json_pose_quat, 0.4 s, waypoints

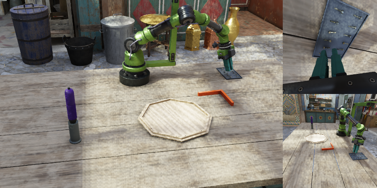R 30 538 808, 16 26 -95, -51 85 14, 13. Camera 1481 -205 1527, -86 14 -50, 16 99 1
{"arm": {"position": [0.030, 0.538, 0.808], "rotation": [0.112, -0.256, 0.954, 0.104], "gripper": 0.013}}

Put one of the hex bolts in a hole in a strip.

{"arm": {"position": [0.021, 0.557, 0.810], "rotation": [0.187, -0.434, 0.863, 0.178]}}
